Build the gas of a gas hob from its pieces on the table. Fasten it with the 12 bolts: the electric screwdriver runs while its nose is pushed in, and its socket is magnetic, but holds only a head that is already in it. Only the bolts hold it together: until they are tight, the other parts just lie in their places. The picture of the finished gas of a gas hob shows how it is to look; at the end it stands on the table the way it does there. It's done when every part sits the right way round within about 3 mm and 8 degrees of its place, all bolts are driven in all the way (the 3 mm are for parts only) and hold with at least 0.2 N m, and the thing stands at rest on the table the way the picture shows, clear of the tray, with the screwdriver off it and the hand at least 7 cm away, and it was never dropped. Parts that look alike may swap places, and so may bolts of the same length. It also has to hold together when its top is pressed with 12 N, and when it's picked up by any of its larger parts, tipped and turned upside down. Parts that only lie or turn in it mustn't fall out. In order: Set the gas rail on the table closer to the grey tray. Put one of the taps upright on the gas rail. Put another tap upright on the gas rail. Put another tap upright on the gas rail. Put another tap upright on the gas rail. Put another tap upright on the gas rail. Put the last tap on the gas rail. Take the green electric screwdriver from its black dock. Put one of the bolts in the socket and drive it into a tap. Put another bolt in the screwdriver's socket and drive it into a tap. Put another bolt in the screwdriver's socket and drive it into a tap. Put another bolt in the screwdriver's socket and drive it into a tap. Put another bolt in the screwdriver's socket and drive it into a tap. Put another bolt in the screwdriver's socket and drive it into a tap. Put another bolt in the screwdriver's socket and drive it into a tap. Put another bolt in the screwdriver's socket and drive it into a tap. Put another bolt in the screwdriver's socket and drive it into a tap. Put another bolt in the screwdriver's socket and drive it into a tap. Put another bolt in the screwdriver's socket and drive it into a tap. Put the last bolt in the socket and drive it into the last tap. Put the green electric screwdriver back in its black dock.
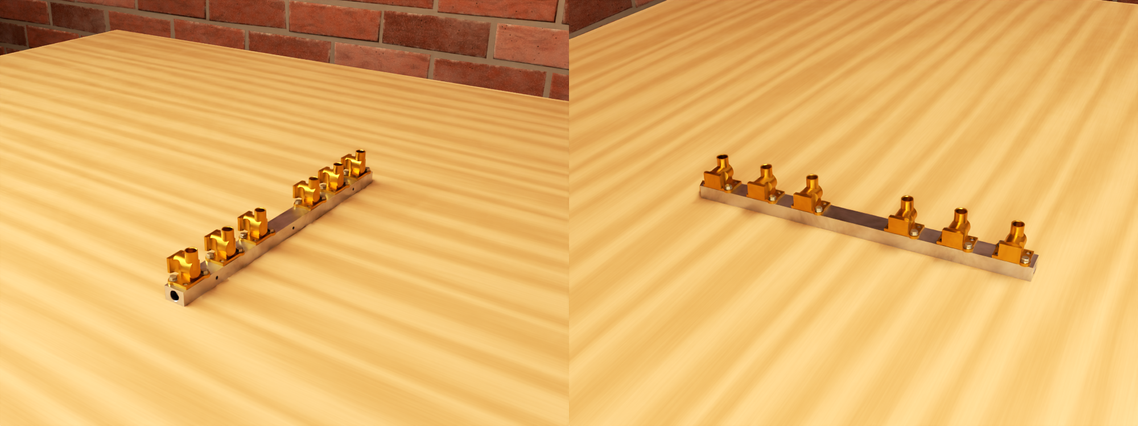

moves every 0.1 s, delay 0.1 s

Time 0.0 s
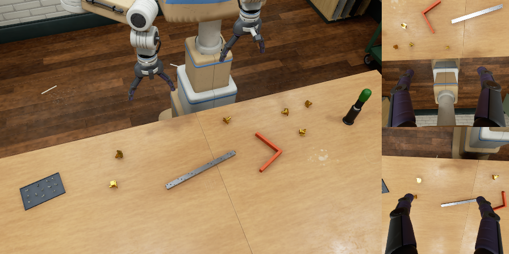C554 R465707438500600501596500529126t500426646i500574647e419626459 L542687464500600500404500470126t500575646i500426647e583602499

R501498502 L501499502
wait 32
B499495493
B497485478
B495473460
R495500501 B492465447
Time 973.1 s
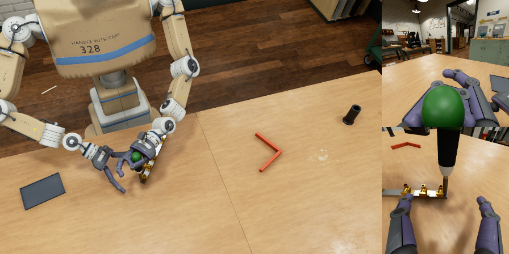C554 R441769394584547472468500405126t500425646i500574646e331722430 L441739375445501417417499555000t500502639i500517561e492728489

Li496471460
Li496471460
Li496471460
Li496471460
Li496471460
Li496471460
R500498502 Li496471460
R498495503 L502502502500498501500i496471460
R495491503 L503497501500496501500i496471460e500502502
R493489503 L503471502499496501500i496471460
R494489503 L501446503i496471460e515487497
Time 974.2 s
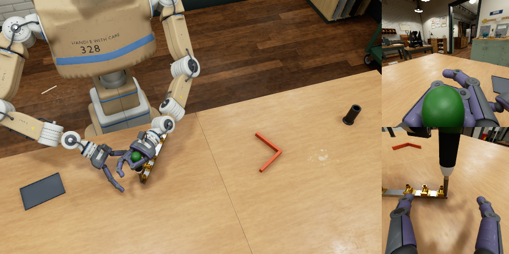C554 R440768395584547472468500405126t500425646i500574646e329721430 L442738375448502415415499552000t500502639i500517561e493728490

R496491503 L500449503i496471460
L500479503i496471460
Li496471460
Li496471460
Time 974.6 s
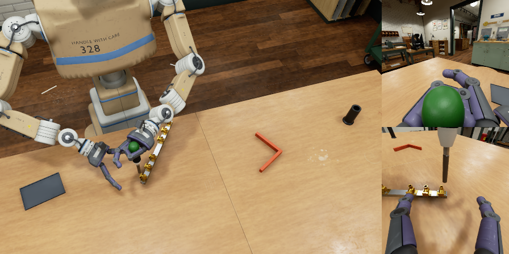C554 R439765395584547472468500405126t500425646i500574646e327720430 L442724375449500414414499551000t500502639i500517561e497725489

Li496471460
Li496471460
Li496471460
Li496471460
Li496471460
Li496471460
Li496471460
Li496471460
Li496471460
Li496471460
Li496471460
Li496471460
Li496471460
Li496471460
Li496471460
Li496471460
Li496471460
Li496471460
Li496471460
Li496471460
Li496471460
Li496471460
Li496471460
Li496471460
Li496471460
Li496471460
Li496471460
Li496471460
Li496471460
Li496471460
Li496471460
Li496471460
Li496471460
Li496471460
Li496471460
Li496471460
Li496471460
Li496471460
Li496471460
Li496471460
Li496471460
Li496471460
Li496471460
Li496471460
Li496471460
Li496471460
Li496471460
Li496471460
Li496471460
Li496471460
Li496471460
Li496471460
Li496471460
Li496471460
Li496471460
Li496471460
Li496471460
Li496471460
Li496471460
Li496471460
Li496471460
Li496471460
Li496471460
Li496471460
Li496471460
Li496471460
Li496471460
Li496471460
Li496471460
Li496471460
Li496471460
Li496471460
Li496471460
Li496471460
Li496471460
Li496471460
Li496471460
Li496471460
Li496471460
Li496471460
Li496471460
Li496471460
Li496471460
Li496471460
Li496471460
Li496471460
Li496471460
Li496471460
Li496471460
Li496471460
Li496471460
Li496471460
Li496471460
Li496471460
Li496471460
Li496471460
Li496471460
Li496471460
Li496471460
Li496471460
Li496471460
Li496471460
Li496471460
Li496471460
Li496471460
Li496471460
Li496471460
Li496471460
Li496471460
Li496471460
Li496471460
Li496471460
Li496471460
Li496471460
Li496471460
Li496471460
Li496471460
Li496471460
Li496471460
Li496471460
Li496471460
Li496471460
Li496471460
Li496471460
Li496471460
Li496471460
Li496471460
Li496471460
Li496471460
Li496471460
Li496471460
Li496471460
Li496471460
Li496471460
R496496501500502499500 Li496471460
R490492499499504498500 L501497501i496471460
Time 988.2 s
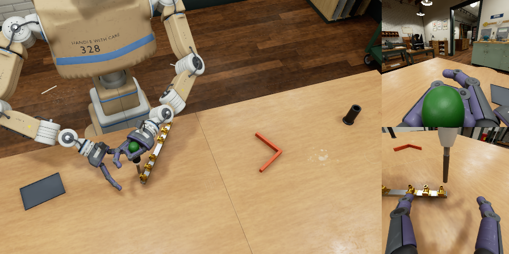C554 R439765395584547472468500405126t500425646i500574646e327720430 L442724375449500414414499551000t500502639i500517561e497725489

R480486497497508497500 L500495501i496471460
R468480494495512495500 Li496471460
R460475492494515494500e465496513 L500496502i496471460
R456473491494516493500 Li496471460
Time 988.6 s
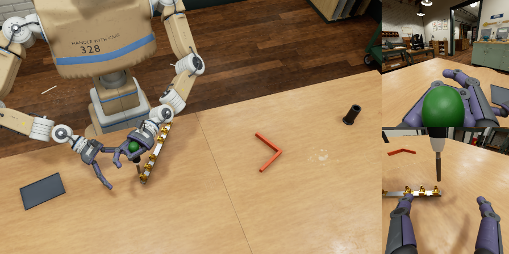C554 R431760393582542461458498409126t500425646i500574646e319720433 L442723375449500414414499551000t500502639i500517561e497725489

R456472491494517492500 Li496471460
R455472491494517492500 Li496471460
R455471490493517491500 Li496471460
R455471490492517491500 Li496471460
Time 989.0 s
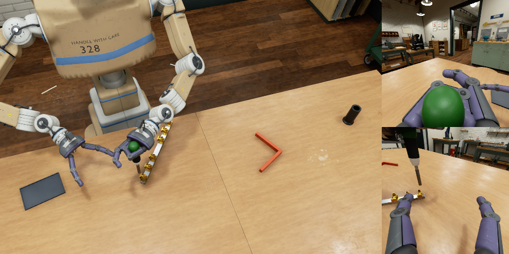C554 R412749389574530440438496422126t500425646i500574647e304718440 L442723375449500414414499551000t500502639i500517561e497725489

R455473490493516491500e481497514 Li496471460
R456474491493516491500 Li496471460
R464478492493513493500 Li496471460
R473482494494511494500 Li496471460
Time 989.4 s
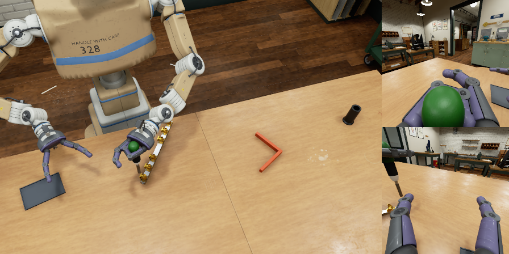C554 R393738384562516423422498437126t500425646i500574647e295716447 L442723375449500414414499551000t500502639i500517561e497725489

R484488496 Li496471460
R494495499498503498500 Li496471460
Li496471460
Li496471460
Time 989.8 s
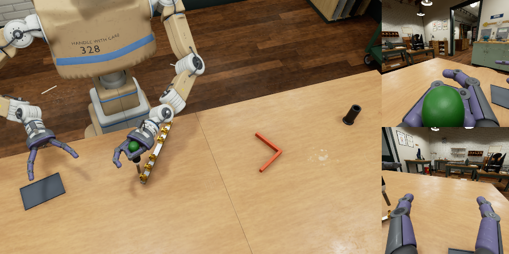C554 R385734382555509417416500445126t500425646i500574647e293716449 L442723375449500414414499551000t500502639i500517561e497725489

Li496471460
Li496471460
Li496471460 B500502500
Li496471460 B500507499
